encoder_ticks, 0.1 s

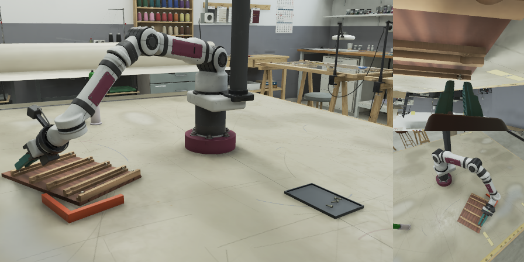R joints -25 73 61 -89 76 -73, 571 44 43, 43 -72 -55, 86 51 0, 12. Camera 574 1058 379, -43 -87 -26, -90 44 0
1762,2877,2748,1034,2909,1213,12

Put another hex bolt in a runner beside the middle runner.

1734,2827,2808,1073,2908,1230,11
